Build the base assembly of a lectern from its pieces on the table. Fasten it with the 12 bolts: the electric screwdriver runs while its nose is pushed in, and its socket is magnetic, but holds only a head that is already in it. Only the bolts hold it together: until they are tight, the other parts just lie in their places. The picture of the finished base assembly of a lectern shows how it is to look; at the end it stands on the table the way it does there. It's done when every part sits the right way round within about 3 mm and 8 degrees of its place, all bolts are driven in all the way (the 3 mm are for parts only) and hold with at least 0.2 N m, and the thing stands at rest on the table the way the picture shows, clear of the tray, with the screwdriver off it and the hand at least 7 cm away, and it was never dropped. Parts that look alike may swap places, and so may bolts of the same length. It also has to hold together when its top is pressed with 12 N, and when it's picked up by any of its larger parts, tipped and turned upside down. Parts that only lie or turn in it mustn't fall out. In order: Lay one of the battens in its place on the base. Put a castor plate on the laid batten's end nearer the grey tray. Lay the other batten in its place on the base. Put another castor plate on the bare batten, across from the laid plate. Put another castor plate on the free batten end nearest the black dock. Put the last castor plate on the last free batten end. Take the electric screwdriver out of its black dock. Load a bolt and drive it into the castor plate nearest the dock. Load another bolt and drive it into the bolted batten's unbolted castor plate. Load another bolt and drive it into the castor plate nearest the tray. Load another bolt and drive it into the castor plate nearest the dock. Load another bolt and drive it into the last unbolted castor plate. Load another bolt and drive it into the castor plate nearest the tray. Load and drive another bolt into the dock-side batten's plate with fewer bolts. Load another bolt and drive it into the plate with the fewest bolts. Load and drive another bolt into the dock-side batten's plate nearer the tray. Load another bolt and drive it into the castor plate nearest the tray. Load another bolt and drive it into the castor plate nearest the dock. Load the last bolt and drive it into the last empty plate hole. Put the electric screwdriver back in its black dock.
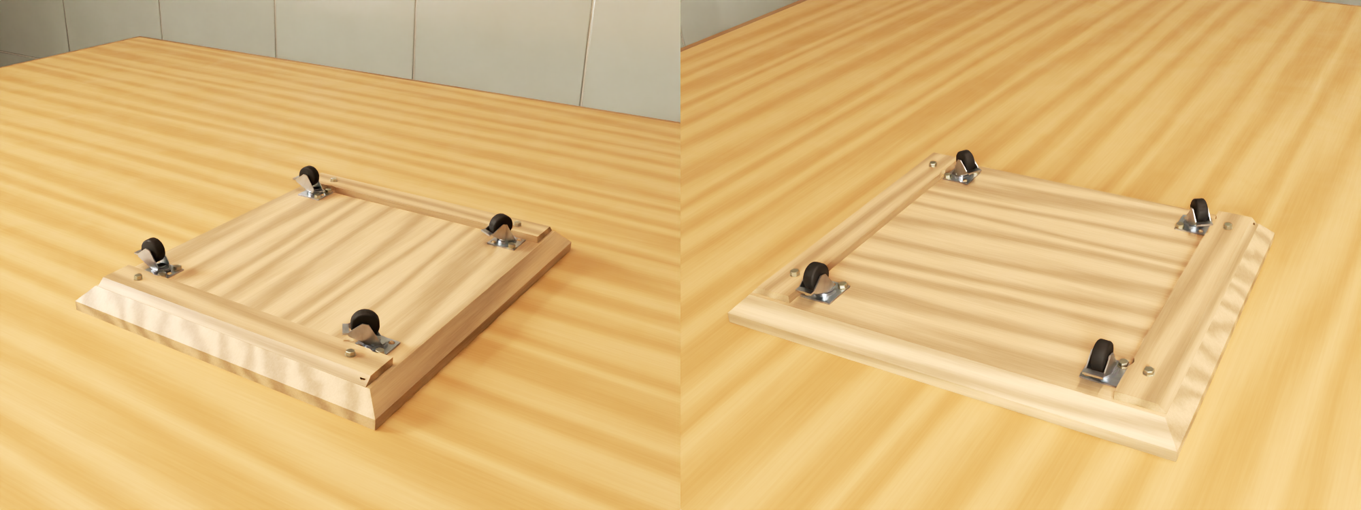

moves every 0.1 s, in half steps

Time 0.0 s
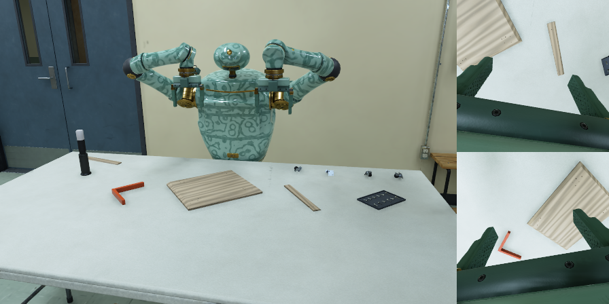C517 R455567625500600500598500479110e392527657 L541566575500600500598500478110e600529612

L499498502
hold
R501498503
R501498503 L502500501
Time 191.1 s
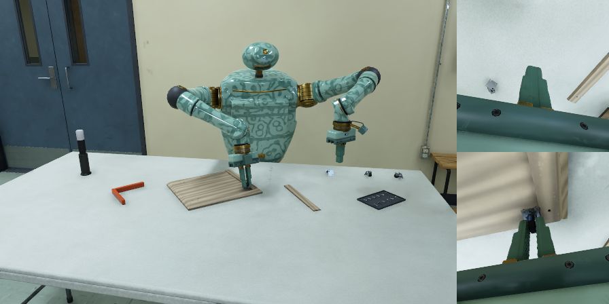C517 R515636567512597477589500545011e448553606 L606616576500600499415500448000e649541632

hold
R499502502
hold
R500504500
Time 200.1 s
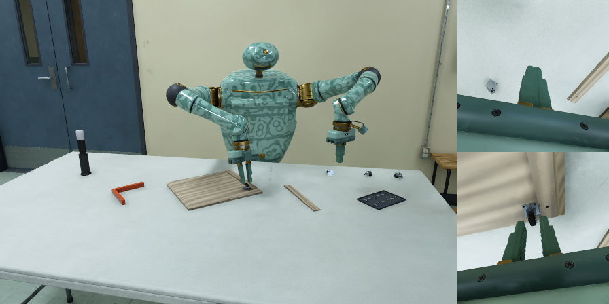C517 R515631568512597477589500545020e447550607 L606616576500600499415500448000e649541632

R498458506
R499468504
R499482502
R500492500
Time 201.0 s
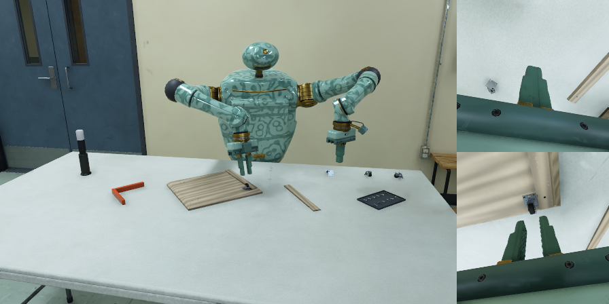C517 R515624568512597477589500545020e446546608 L606616576500600499415500448000e649541632

B505517500
B509532500
B512544499
B513549499
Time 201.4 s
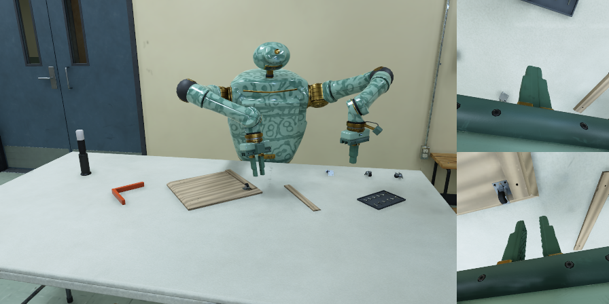C517 R530624564512597477589500545020e458547605 L621616573500600499415500448000e661541629

B512547500
B510538500
B507525499
hold
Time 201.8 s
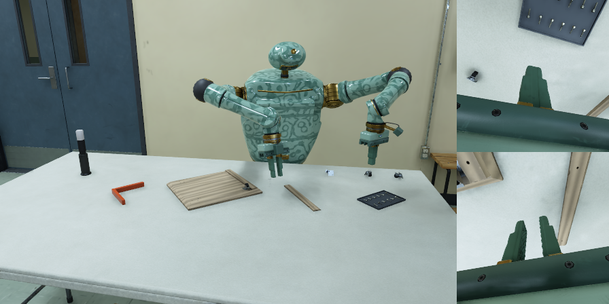C517 R544624561511597477589500545020e474546602 L636616569500600499415499448000e677541625

hold
hold
hold
hold
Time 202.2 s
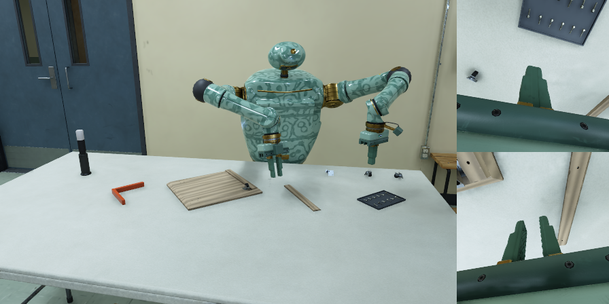C517 R543624561512597477589500545020e474547602 L635616570500600499415500448000e678541625

hold
hold
hold
hold
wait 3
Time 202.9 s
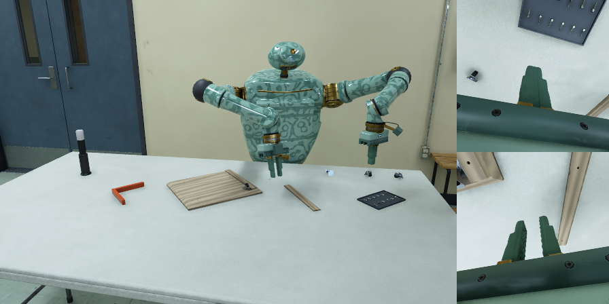C517 R543624561512597477589500545020e474547602 L635616570500600499415500448000e678541625

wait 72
R500498500500504500500 L497500501500502500500
R503498499501512498500 L490500503499506497500
R508500496501522496500 L482502504498514495500
R510500495504536495500 L468504505496522492500
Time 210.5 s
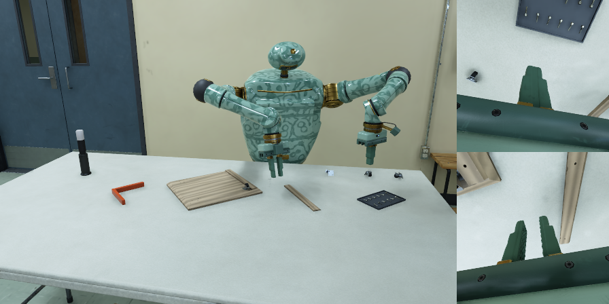C517 R544624561511597477592499539020e475547601 L634616570502600498413500451000e676540624

R514502492505550491524 L457506507498528489500
R519504488506564489500 L443508509497536486500
R520504486507574488500 L434510510495542483500
R522504487507580488500 L429510514495546483500
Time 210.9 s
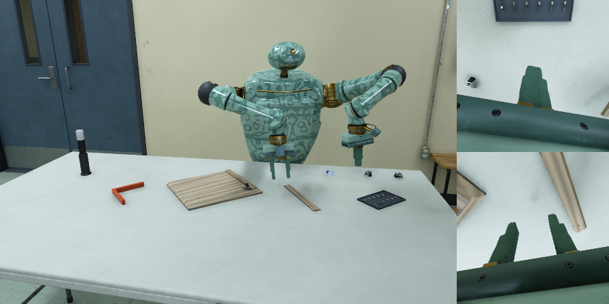C517 R547625558507597478599491492044e480549599 L621619571511599494403510476000e667538617

R522504487507582488500 L429510514494548483500
R522502487507582488500 L429510512494548483500
R522500487505582487500 L430508510494546483500
R522500487505582487500 L430508510496546482500
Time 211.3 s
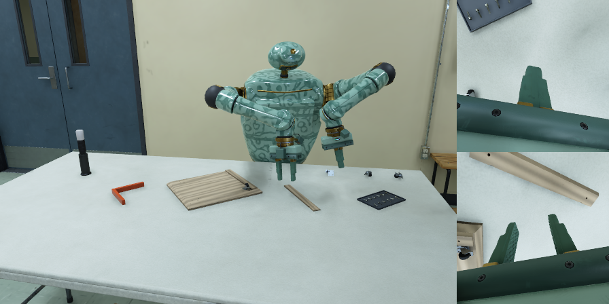C517 R552626555503598480575485436044e487553596 L606621573521596484403523510000e652535610

R524500487507582488500 L430508510494548481500
R526500488507582488500 L429508508494548483500
R526500488504584489500 L427508507494548483500
R524500487506582489500 L426508509494546481500e408490494
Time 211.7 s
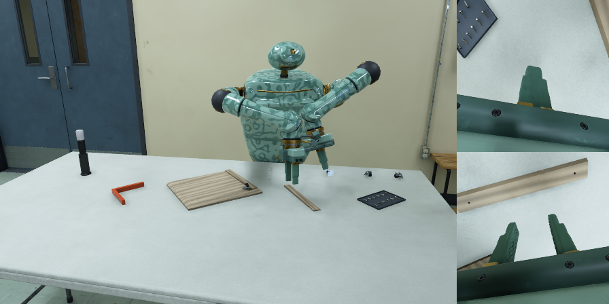C517 R556628553501599484522485404044e493557595 L592622574526592472415535539000e637533606

R533490487506584489500 L415514517496554475500
R521504489508584495500 L422506509492550476500
R521506489508584495500 L424506508493548478500
R524506487507584494500 L427508507492548480500
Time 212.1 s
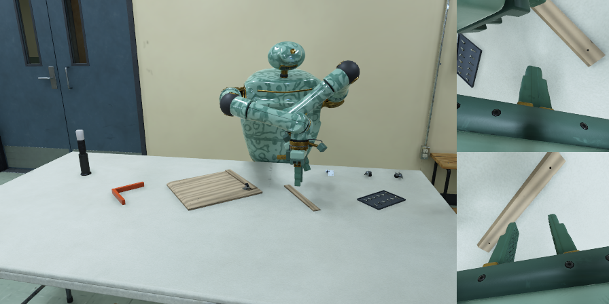C517 R562628550500600491461491408044e503560594 L574625576528586458442550565000e615532606

R521508489507582494500 L428510510492546482500
R521510489507580494500 L433514509491542484500e441524504
R521514491508572496500 L443518509493534485500e462540494
R518520492505560498500 L457524507495526490500e473542492
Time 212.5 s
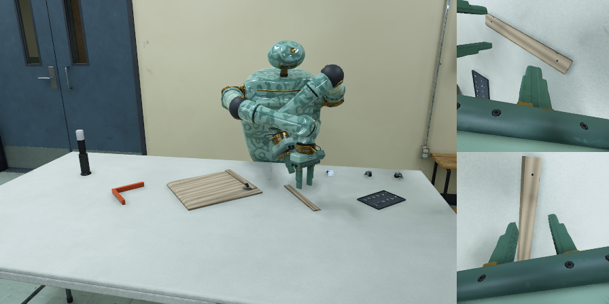C517 R566629548500600496420498440044e511564594 L561627578525581447469559575000e601537607

R513528494505546498500e525526503 L471528502498518493500e482538491
R508520495503532499500 L483520500497510497500
R508518503500518500500 L492518505e496526494
R503526503500508500500 L499522504500502500500
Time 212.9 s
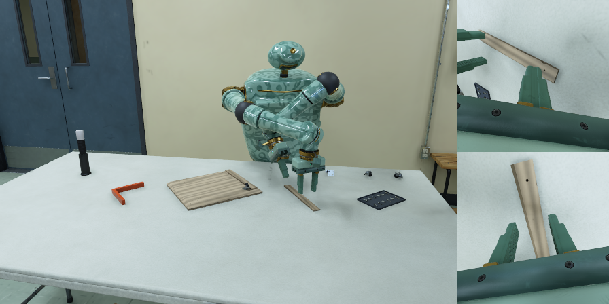C517 R569635548500600500405500469044e517569595 L555633579522578442480562576000e598544605

R500518496 L500516496e508522490
R501508498
Le509512493
hold
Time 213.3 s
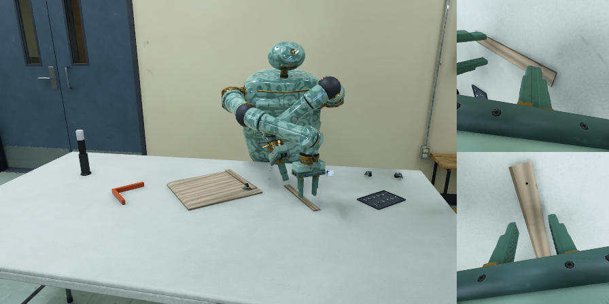C517 R569638547500600500405500470044e517570595 L555635578522579442481561577000e600547604

L502500501
hold
hold
hold
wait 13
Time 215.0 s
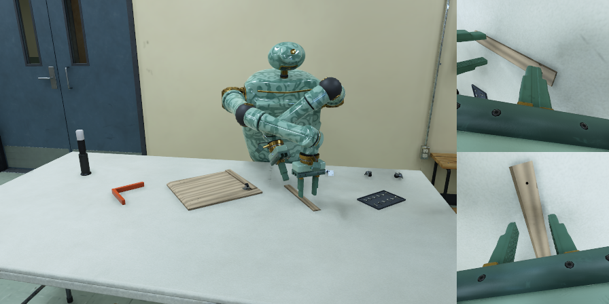C517 R570638547500600500405500470044e516570595 L555635578522579442481561577000e600548604

R499500502 L499502502
R497504501499500502500 L499504502
R497508501 L499508502
R500510500 L502508501
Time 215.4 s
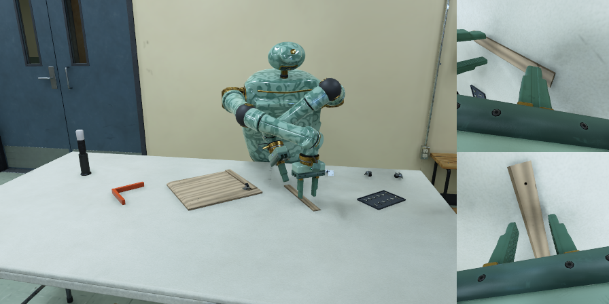C517 R569639547500600500405500470044e517571595 L555636578522579442481561577000e600549603

R500510500 L502508501499498502500
R499510502 L500508500
R499510502 L500510500
R499510502 L500510500
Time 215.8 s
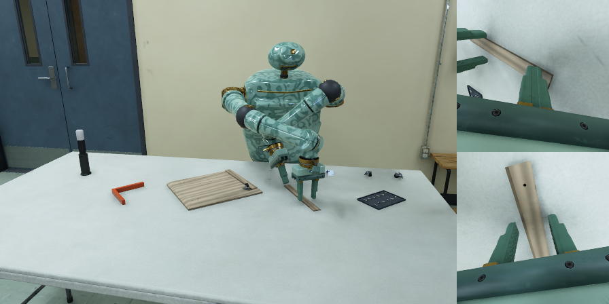C517 R569641547500600500405500470044e517572595 L555638578522579443479561576000e600550603

R501508503 L499506502
R499508502 L499502502
R500508500
R500506500
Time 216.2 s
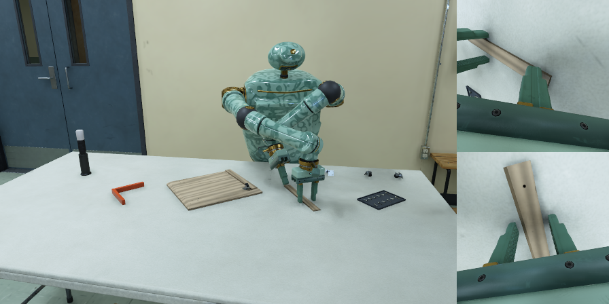C517 R569643547500600500405500470044e517574595 L555639578522579442480561576000e599551603

R501506503
R499504502
R499504502
R500504500
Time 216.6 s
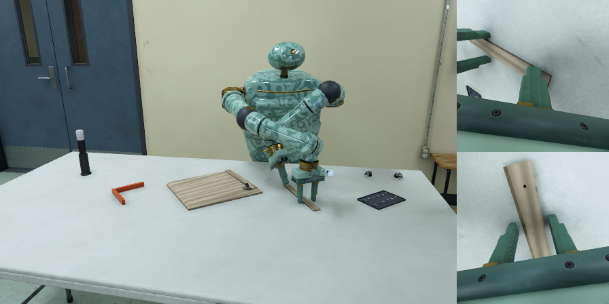C517 R569644547500600500405500470044e517574595 L555639578522579442480561576000e599551603

R500498500
hold
hold
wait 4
L499500502
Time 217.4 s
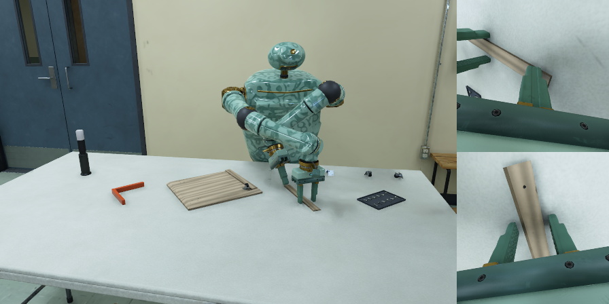C517 R569644547500600500405500470044e518574595 L555639578522579442480561576000e599551603

L499504502
L500508500
L500510500
L499508502
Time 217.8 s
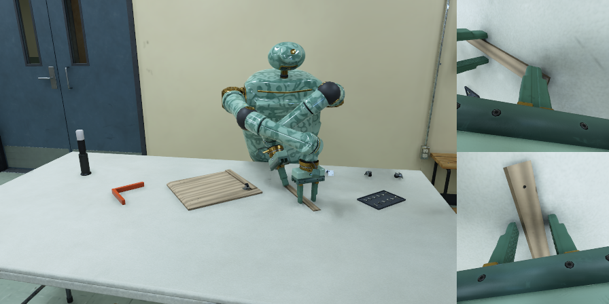C517 R569644547500600500405500470044e518574595 L555641578522579442480561576000e599552603

L499504502
L497502501
hold
L497502501
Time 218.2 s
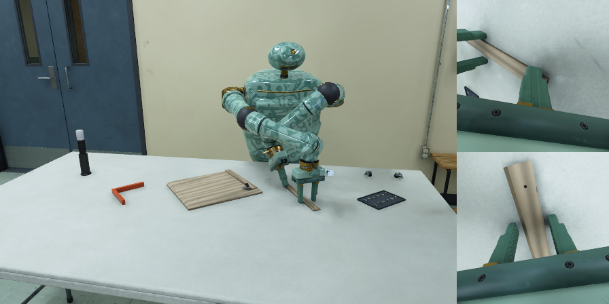C517 R569644547500600500405500470044e518574595 L555641578522579442480562576000e599553603

R499500502500500500495
hold
R498498499500500500495
hold
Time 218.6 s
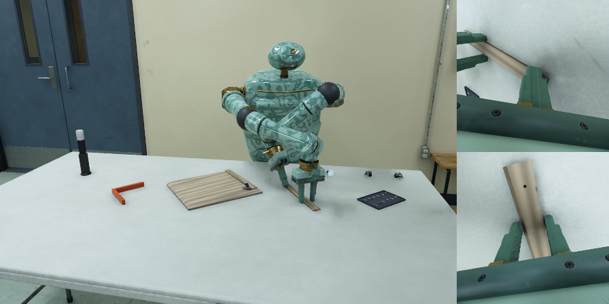C517 R569644547500600500405500470034e518574595 L555641578522578442480562576000e598553603

R500498500500500500495
hold
R499500502500500500495 L497502501
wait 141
L499494502
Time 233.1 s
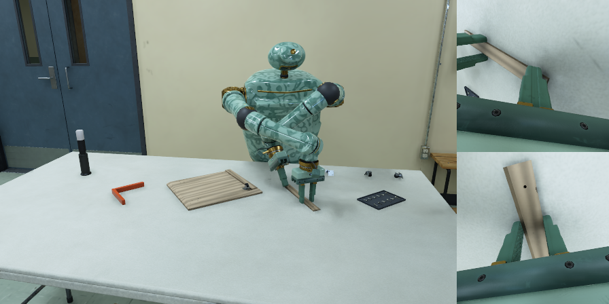C517 R569644547500600500405499470030e517574595 L555641578522579442480562576000e598553603

L500484504
R499496502 L511470506
R499494502 L521460508
R499486502500502500500 L538452512
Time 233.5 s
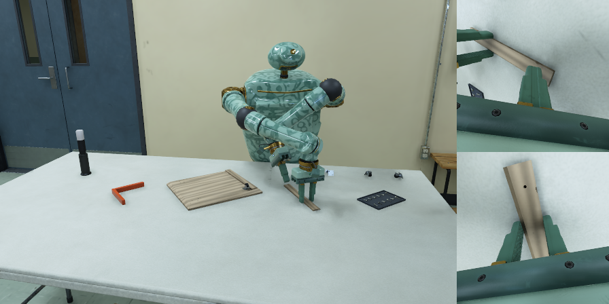C517 R569644547500600500405500470030e517574595 L556637579522579442480561576000e601548603

R495476502500506500500 L553444518
R483462505500516500500 L571446520500496500500
R470452506500526500500 L587454519503490499500
R455446513501540498500 L599466522506478500500
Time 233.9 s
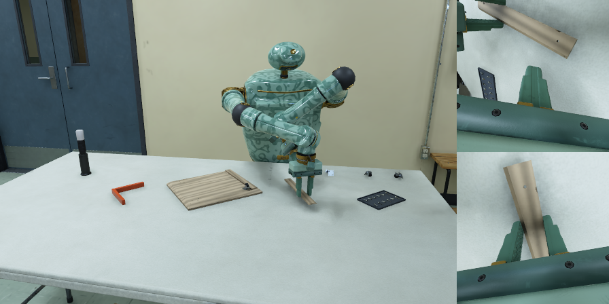C517 R565636547500600500402499481030e511569594 L571625583523579443477561576000e615537604

R442440519501552498500 L605474526508468503500
R423444523503562499500 L610484530511458504500
R412456525503570499500 L612492533515446506532
R403472526503574499500 L612500533518438509500
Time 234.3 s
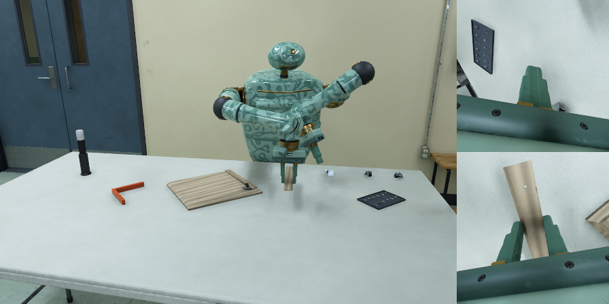C517 R550625552501600500403501525030e492563594 L594621589534584458453554570000e634533606

R399486526503572499500 L611506535519436513500
R394494527504574500500 L612508537518434515500
R392498528504574500500 L610508537519434518500
R389500529504574500500 L608508536520434522500
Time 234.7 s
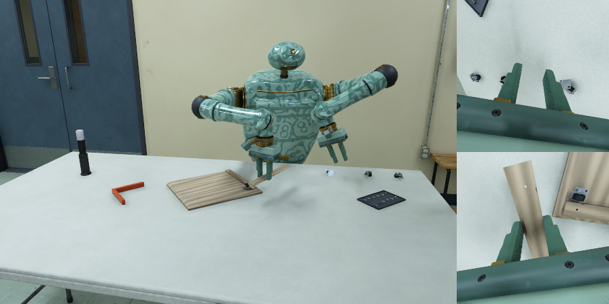C517 R528623556503600500430502571030e470563601 L617622596536592487419538546032e661538613

R389500529504574500500 L605508534520434527500
R389500529504574500500 L598508534519438528500
R389500529504574500500 L593508537519440530500
R390502527504572500500 L577514533516450527500e587564605
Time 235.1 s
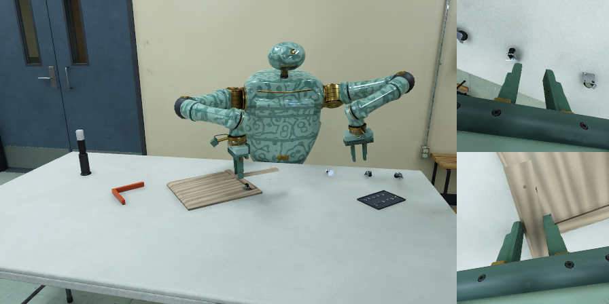C517 R505623562505600501477500597030e452565613 L638624604515598513401514507032e688548634

R390502526504572500500 L564524528513458522500
R393502524506572500500 L546528521509470516500
R391500524506574502500 L528526517507480511500
R392502528506574502500 L515524512502490505500
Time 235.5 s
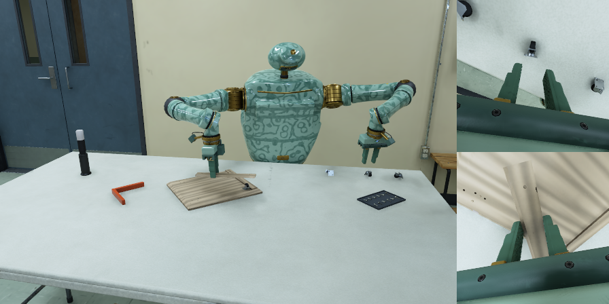C517 R481624566506600502531496595030e439567627 L649629609497598521401500484032e697558649

R393506529504572500500 L507520505e504518506
R398512528504568500500e470502557 L501512503
R406518525506564500500 L500504500e501508498
R420520521504554501500e484500537 L499500502500500500500
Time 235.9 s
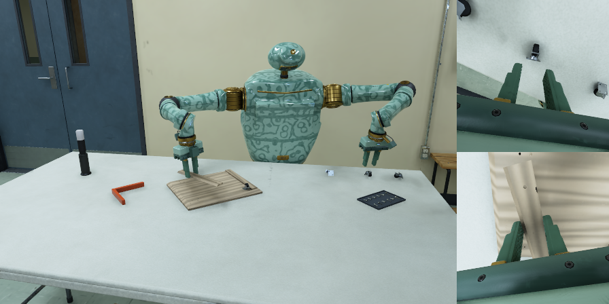C517 R462625571507600503570493571030e432568639 L649632609496598521401500483032e698559650

R438534518504544501500 Le500510500
R456530509502530501500
R473536509502518501500
R486526503499508502500
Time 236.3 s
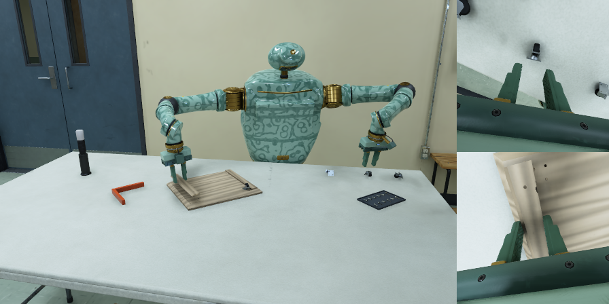C517 R449633574508600503588492546030e431570643 L649633610496598521401500483032e698561650

R495518502
R499510502500500500500
hold
hold
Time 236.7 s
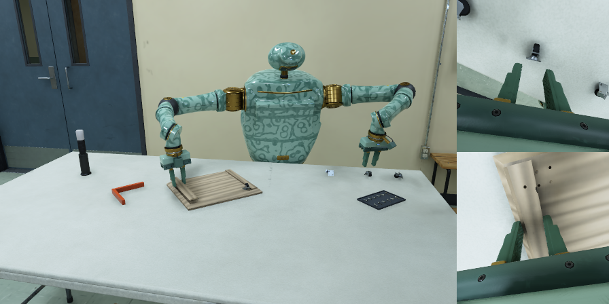C517 R448636574507600503589492545030e431570643 L649633609496598521401500483032e698561650

R501498503
hold
hold
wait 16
R500500500499500502500
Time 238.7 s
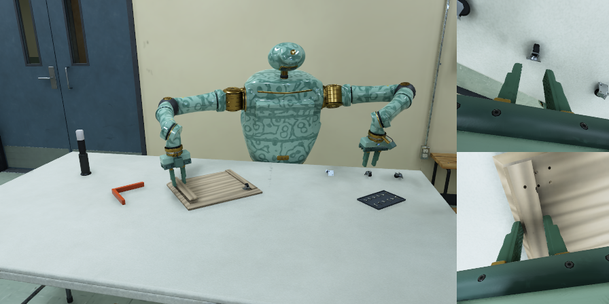C517 R448636574507600503589492546030e430570643 L649633609496598521401500483032e698561650

R499504502496500505500
R501506503495500509500
R499508502495502509500
R497508501497500508500
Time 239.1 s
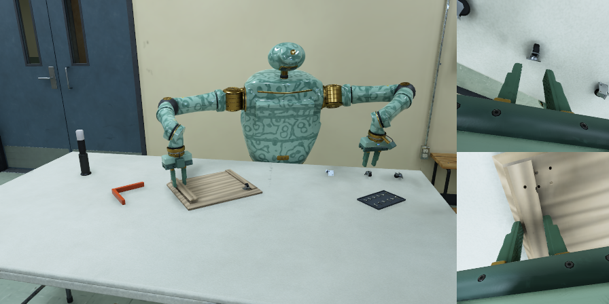C517 R448637574502600500589498545030e430571644 L649633609496598521401500483032e698561650

R497506501499500504500
R499504502499500502500
R499504502
hold
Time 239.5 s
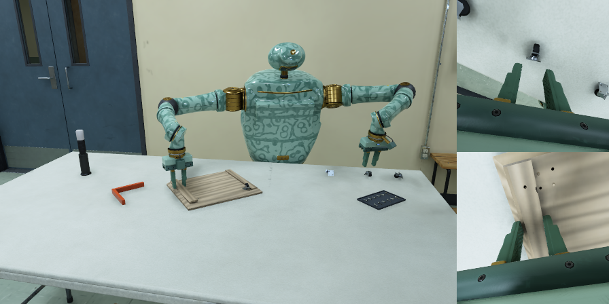C517 R448639574500600499589500545030e430571644 L649633609496598521401500483032e698561650

R500502500
R500504500
hold
R500498500
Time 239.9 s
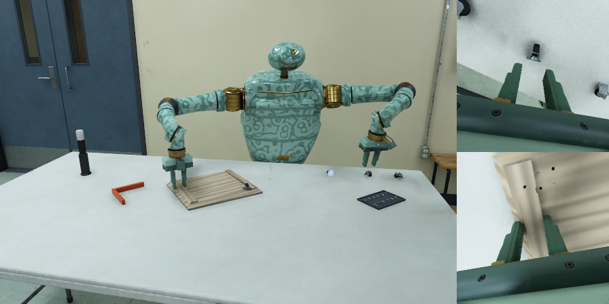C517 R448639574500600499589500545030e430571644 L649633609496598521401500483032e698561650

hold
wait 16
R501500503500500500515
R501500503500500500510
R499498502
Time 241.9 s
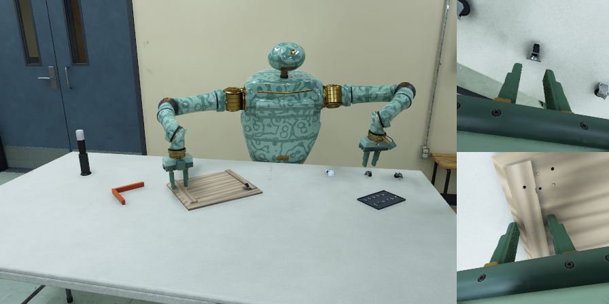C517 R448639574500600499589500545040e430571644 L649633609496598521401500483032e698561650

hold
hold
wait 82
R500494500 L499506504
R500484500 L499516508
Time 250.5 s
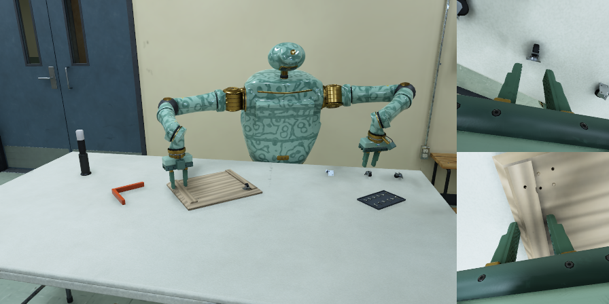C517 R448638574500600499589500545040e430571644 L649634610496598521401500483032e698561650

R500466500 L500528511
R502448501 L498538512
R514432497 L498538512
R534426494 L498528510
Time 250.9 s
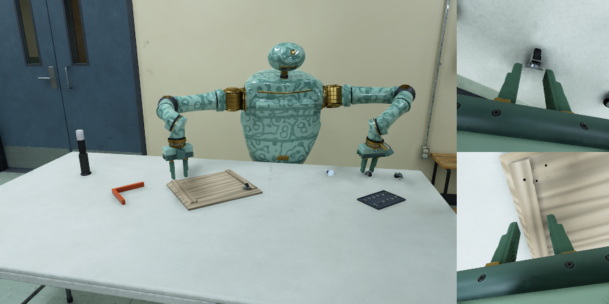C517 R449629574500600499589500545040e430569645 L649640612496598521401500483032e698563649

R554422488 L500516504498500499500
R566418484 L501508503
R571416481 L500502500500500500468
R569416481
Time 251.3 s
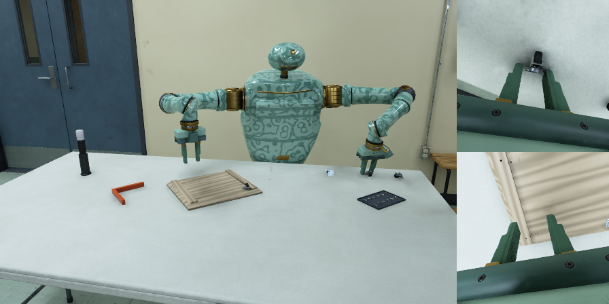C517 R464609570500600499589500545040e433564638 L649643612497598521401500483022e698564649

R569416481
R572416480
R569418481e537454452
R566422482
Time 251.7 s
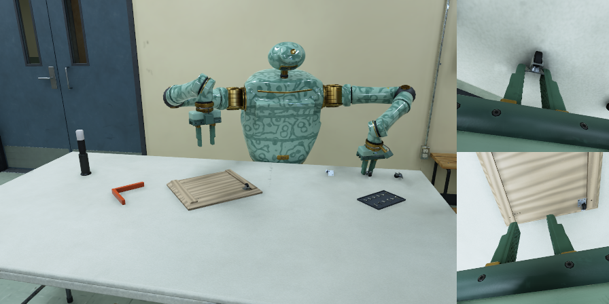C517 R479591566500600499589500546040e440556627 L649643612496598521401500483022e698563649

R554438488
R533464491
R515484495
R503494499
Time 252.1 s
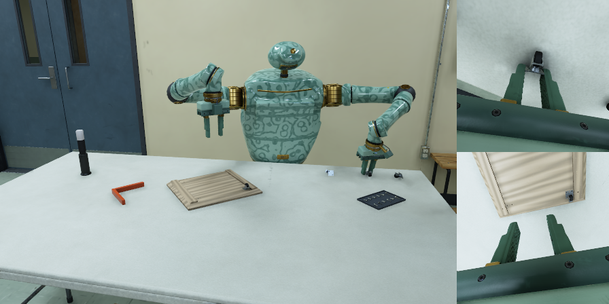C517 R485584565500600500589500546040e445551622 L649643612496598521401500483022e698563649

hold
R499498502
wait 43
R504500501501498498500 L500496500
R513502500503494497500 L500490500
